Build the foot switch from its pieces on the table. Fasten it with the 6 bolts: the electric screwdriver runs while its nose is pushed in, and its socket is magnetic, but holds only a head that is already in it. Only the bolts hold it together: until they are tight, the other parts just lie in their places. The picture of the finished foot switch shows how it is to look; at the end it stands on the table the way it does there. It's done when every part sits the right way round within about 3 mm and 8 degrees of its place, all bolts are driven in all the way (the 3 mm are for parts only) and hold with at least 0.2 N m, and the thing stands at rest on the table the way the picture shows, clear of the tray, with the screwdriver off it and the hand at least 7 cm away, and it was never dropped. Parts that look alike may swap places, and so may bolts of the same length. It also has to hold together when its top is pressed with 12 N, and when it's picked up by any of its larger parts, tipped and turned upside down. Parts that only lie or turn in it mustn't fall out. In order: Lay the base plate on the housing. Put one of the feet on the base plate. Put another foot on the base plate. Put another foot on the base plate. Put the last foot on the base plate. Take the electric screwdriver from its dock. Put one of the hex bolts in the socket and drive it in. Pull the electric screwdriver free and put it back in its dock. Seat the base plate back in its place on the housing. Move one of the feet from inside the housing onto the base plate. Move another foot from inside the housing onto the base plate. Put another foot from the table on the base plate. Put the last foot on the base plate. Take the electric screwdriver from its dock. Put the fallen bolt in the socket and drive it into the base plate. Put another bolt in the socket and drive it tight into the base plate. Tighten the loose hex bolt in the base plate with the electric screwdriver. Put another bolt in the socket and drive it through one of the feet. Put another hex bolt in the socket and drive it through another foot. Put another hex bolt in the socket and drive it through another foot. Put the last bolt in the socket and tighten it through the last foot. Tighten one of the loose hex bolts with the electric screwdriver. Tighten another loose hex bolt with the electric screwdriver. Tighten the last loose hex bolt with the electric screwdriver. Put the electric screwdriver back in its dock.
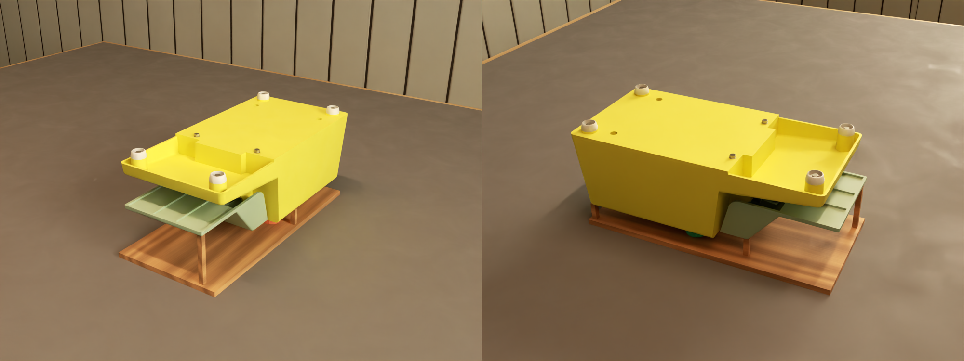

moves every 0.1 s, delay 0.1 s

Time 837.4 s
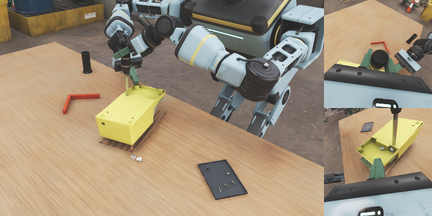C530 R478634525537549421410498456000e459587643 L464598508420552529535500594033e568595451

L498503497
L498503497
hold
hold
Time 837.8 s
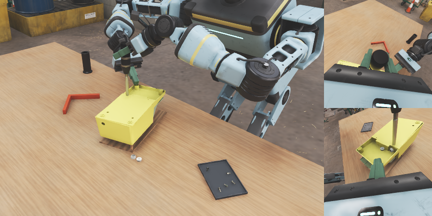C530 R478634525537549421410499456000e459587643 L464598508420552529535500594033e568595451

hold
R500514501
hold
hold
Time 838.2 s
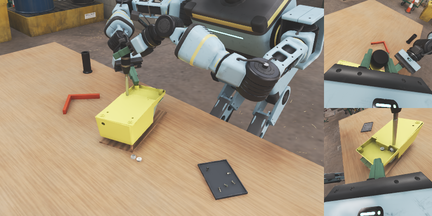C530 R478634525537549421410499457000e459587643 L464598508420552529535500594033e568595451

hold
L498505497
L498508497
L498509497
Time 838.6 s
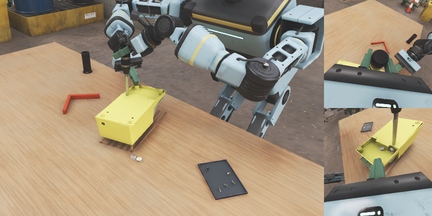C530 R478634525537549421410498457000e459587643 L464598508420552529535500594033e568595451

L498509497
L498509498
hold
L498509498
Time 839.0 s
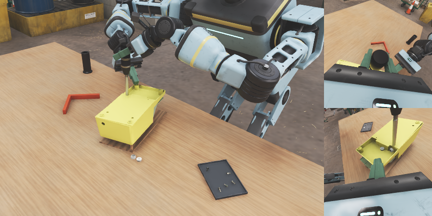C530 R478634526537549421410498457000e459587643 L464599507420551530534498594033e569597451

hold
L500506499
hold
hold
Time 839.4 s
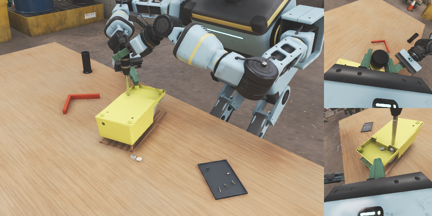C530 R478634525537548421410498457000e459587643 L463599508421555528533500594033e567595452

hold
hold
hold
hold
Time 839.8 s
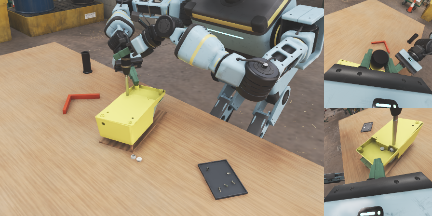C530 R478634526537549421410498457000e459587643 L464599508419552528533500594033e568596451

hold
hold
hold
Le499525504
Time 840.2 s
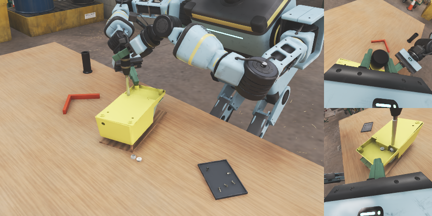C530 R478634525537548421410498457000e459587643 L463600508422555528533499594033e567595452

hold
L499505496
L498504496
L498505497
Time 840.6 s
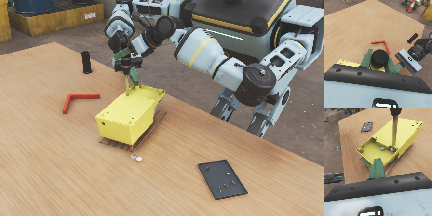C530 R478634526537549421410498457000e459588643 L464599508419552528533501594033e567601453

L498504497
hold
hold
hold
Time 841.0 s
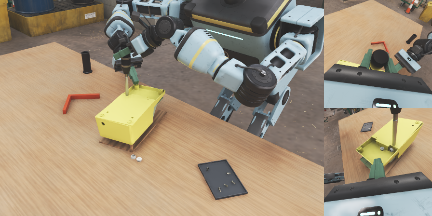C530 R477634526537549421410498457000e459588643 L464599508420552530535500594033e567601453

hold
hold
hold
hold
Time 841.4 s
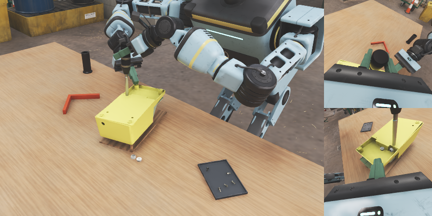C530 R477634526537549421410498457000e459588643 L464599508420552529535500594033e567601453

hold
hold
hold
hold
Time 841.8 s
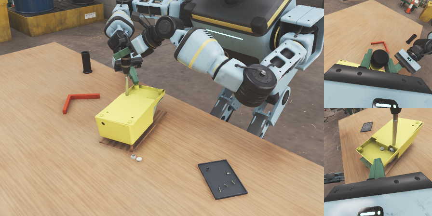C530 R477634526537549421410498457000e459588643 L464599508420552529535500594033e567601453

hold
hold
hold
hold
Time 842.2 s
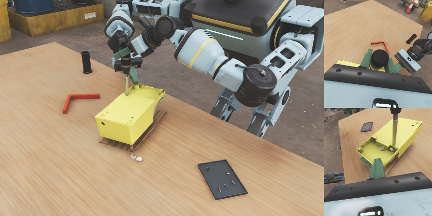C530 R477634526537549421410498457000e459588643 L464599508420552529534500594033e567601453

hold
hold
hold
hold
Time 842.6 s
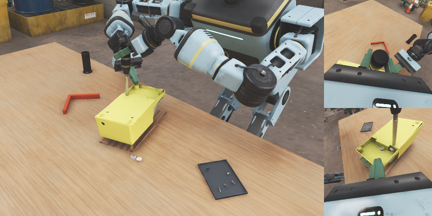C530 R477634526537549421410498457000e459588643 L464599508420552529535500594033e567601452

hold
hold
hold
hold
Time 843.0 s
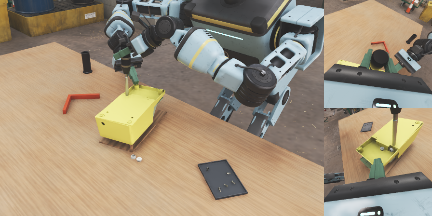C530 R477634526537549421410498457000e459588643 L464599508420552529535500594033e567601453

hold
hold
hold
hold
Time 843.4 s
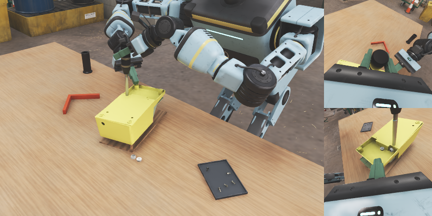C530 R477634526537549421410498457000e459588643 L464599508420552529535500594033e567601453

hold
hold
hold
hold
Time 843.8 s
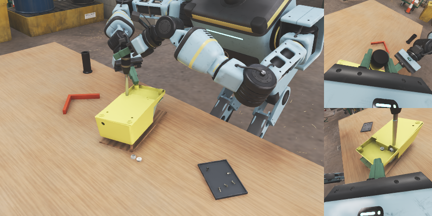C530 R477634526537549421410498457000e459588643 L464599508420552529535500594033e567601453

hold
hold
hold
hold
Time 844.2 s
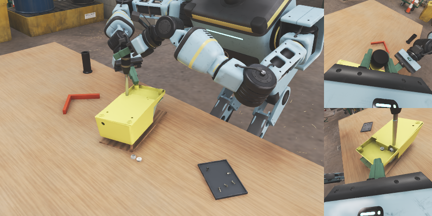C530 R477634526537549421410498457000e459588643 L464599508420552529535500594033e567601453

hold
hold
hold
hold
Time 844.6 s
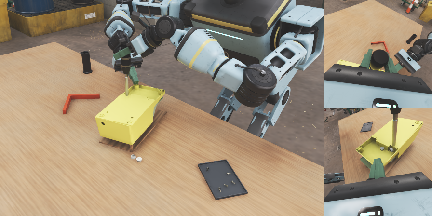C530 R477634526537549421410498457000e459588643 L464599508420552529535500594033e567601453

hold
hold
hold
hold
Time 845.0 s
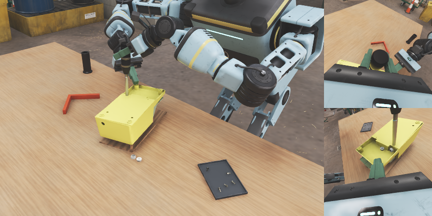C530 R477634526537549421410498457000e459588643 L464599508420552529535500594033e567601453

hold
hold
hold
hold
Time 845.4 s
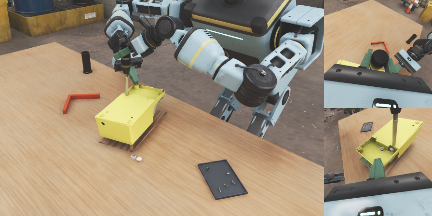C530 R477634526537549421410498457000e459588643 L464599508420552529534500594032e567601453

hold
L497506498
L498505497
L498505497
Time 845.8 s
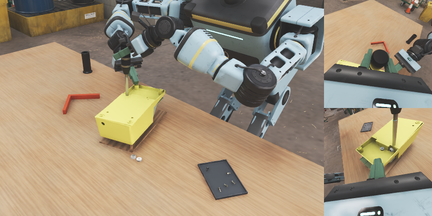C530 R477634526537549421410498457000e459588643 L464599508420552530535500594033e567601453

hold
hold
hold
hold
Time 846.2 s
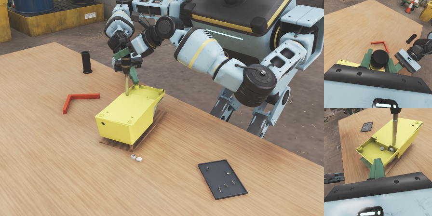C530 R477634526537549421410498457000e459588643 L464599508420552529535500594032e567601453

L497504497
hold
L498503498
hold
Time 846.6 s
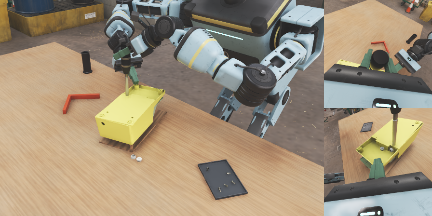C530 R477634526537549421410498457000e459588643 L464599508420552529535500594032e567601453

hold
hold
hold
hold
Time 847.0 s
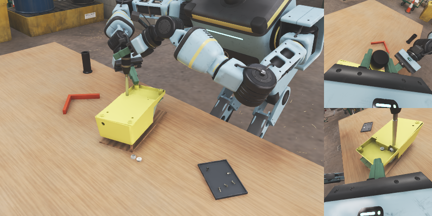C530 R478634525537549421410498457000e459588643 L464599508420552529534500594032e567601453

hold
hold
hold
L498505497
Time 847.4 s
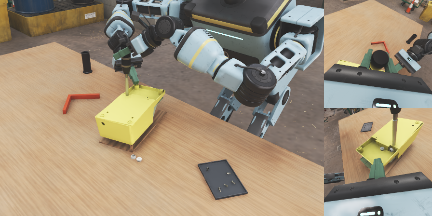C530 R477634526537549421410498457000e459588643 L464599508420552529535500594032e567601453

L498508498
L498509497
L497509497
L497509498
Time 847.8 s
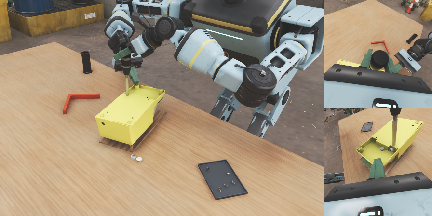C530 R478634525537549421410498457000e459588643 L464599508420552529534500594032e567601453

L498510498
hold
L498508499
hold
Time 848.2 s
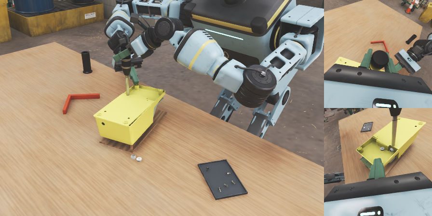C530 R478634525537549421410498457000e459588643 L464600507420553530533497594033e567601453

L498507500
hold
hold
hold
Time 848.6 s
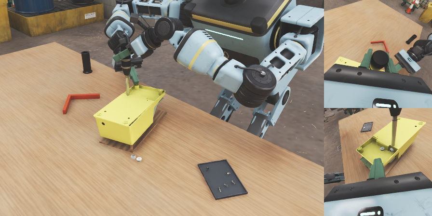C530 R478634525537549421410498457000e459588643 L464600507421553530533497594033e567601453

hold
hold
hold
hold
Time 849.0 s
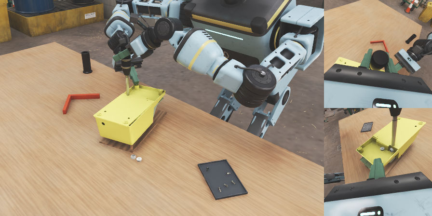C530 R478634525537549421410498457000e459588643 L464600507421553531534497594033e567601453

hold
hold
Le496515507
hold
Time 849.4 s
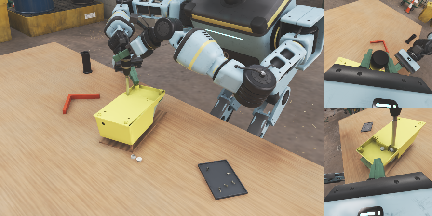C530 R478634525537549421410498457000e459588643 L464600507421553531534497594033e567601453

L498505499
L498504499
hold
L498504500
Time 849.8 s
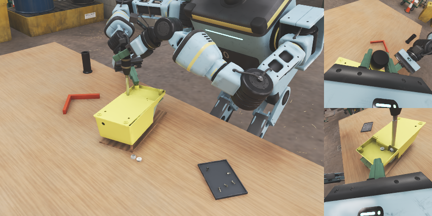C530 R478634525537549421410498457000e459588643 L464600507421553531534497594033e566605454

hold
hold
hold
hold
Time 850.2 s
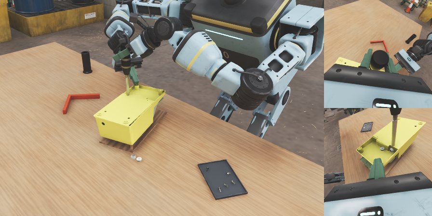C530 R478634525537549421410498457000e459588643 L463599507421553531534497594033e566605455

hold
hold
hold
hold
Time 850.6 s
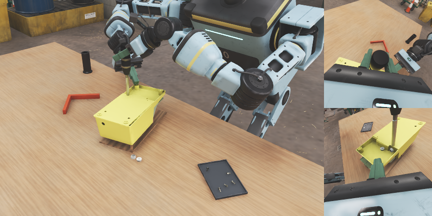C530 R478634525537549421410498457000e459588643 L463599507421553531534497594033e566605455

hold
hold
hold
hold
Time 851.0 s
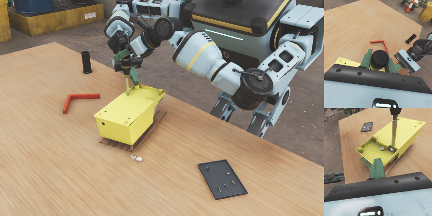C530 R478634525537549421410498457000e459588643 L463600507421553531534497594033e566605455

hold
hold
hold
hold
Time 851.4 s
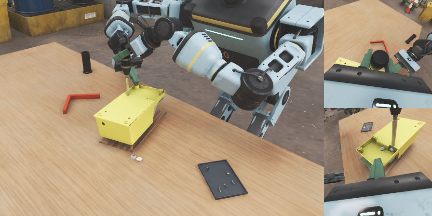C530 R478634525537549421410498457000e459588643 L463600507421553531534497594033e566605455

hold
hold
hold
hold
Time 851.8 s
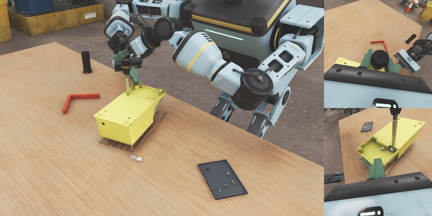C530 R478634525537549421410498457000e459588643 L463600507421553531534497594033e566605455

hold
hold
hold
hold
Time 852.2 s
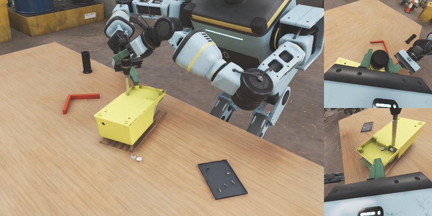C530 R478634525537549421410498457000e459588643 L463600507421553531534497594033e566605455

hold
L499504499
hold
hold
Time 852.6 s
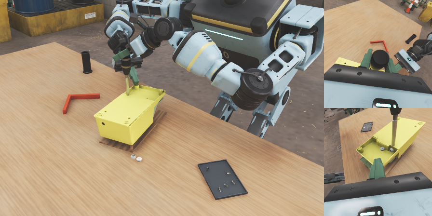C530 R478634525537549421410498457000e459588643 L463600507421553531534497594033e566605455

hold
hold
hold
hold
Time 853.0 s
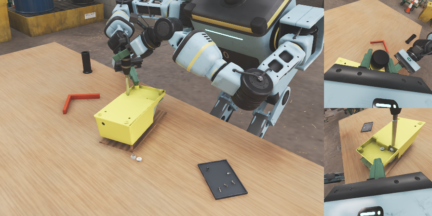C530 R478634525537549421410498456000e459588643 L463600507421553531534497594033e566605454

hold
hold
hold
hold
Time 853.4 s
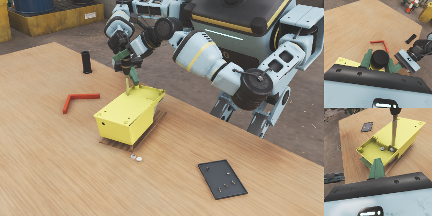C530 R478634525537549421410498456000e459588643 L464600507421553531534497594033e566605454

hold
hold
hold
hold
